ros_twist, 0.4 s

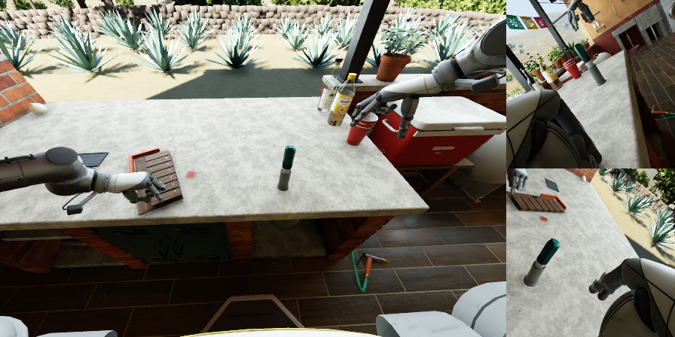R 539 -378 281, 0 0 -100, 64 77 0, 104, tips 9 -10 133, 26 112 135, 7 112 136, -11 43 71. L 473 303 58, 3 -35 -94, -34 88 -34, 0, tips 23 -48 86, 18 -52 135, 6 -47 81, -11 -43 72. Base. Camera 134 -3 549, 69 -3 -72, -4 -100 0

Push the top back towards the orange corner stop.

right_twist: {linear: {x: 0.001, y: 0.000, z: -0.001}, angular: {x: 0.00, y: 0.00, z: 0.00}}
right_gripper: {position: 0.103}
right_thumb: {thumb_x: 0.000, thumb_y: 0.000, thumb_z: 0.000}
right_index: {index_x: 0.000, index_y: 0.000, index_z: 0.000}
right_middle: {middle_x: 0.000, middle_y: 0.000, middle_z: 0.000}
right_ring: {ring_x: 0.000, ring_y: 0.000, ring_z: 0.000}
left_twist: {linear: {x: 0.000, y: 0.001, z: -0.020}, angular: {x: 0.00, y: 0.00, z: 0.00}}
left_gripper: {position: 0.000}
left_thumb: {thumb_x: 0.000, thumb_y: 0.000, thumb_z: 0.000}
left_index: {index_x: 0.000, index_y: 0.000, index_z: 0.000}
left_middle: {middle_x: 0.000, middle_y: 0.000, middle_z: 0.000}
left_ring: {ring_x: 0.000, ring_y: 0.000, ring_z: 0.000}
cmd_vel: {linear: {x: 0.000, y: 0.000}, angular: {z: 0.000}}
